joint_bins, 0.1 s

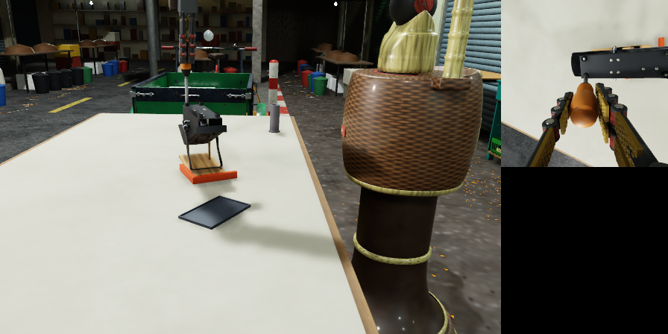R joints -10 27 14 85 -19 52 2, 688 39 333, 9 -25 -96, -32 91 -27, 36. Torso joints 306. Base. Camera 454 1289 400, 3 -95 -31, -100 -3 1

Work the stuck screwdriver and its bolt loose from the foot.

126 128 129 128 123 128 134 38 128 128 128 128
